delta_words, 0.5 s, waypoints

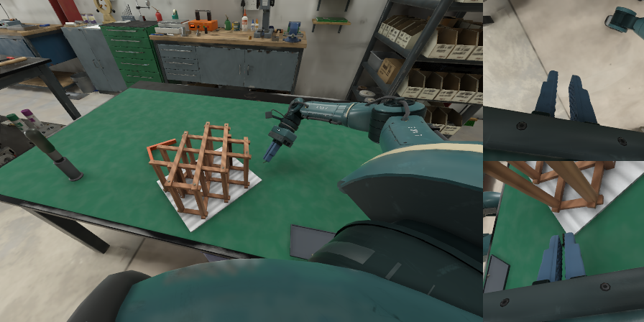R 97 463 481, -53 70 -48, -27 40 88, 6. L -444 281 76, 0 100 1, 68 1 -74, 16. Base. Head -33 45. Camera 552, 0 71 71, 100 0 0

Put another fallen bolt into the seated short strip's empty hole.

R left 7 up 33 away 1 tipnear 13 cw 27 tipright 15 close 6 L right 0 B500500500 E501500
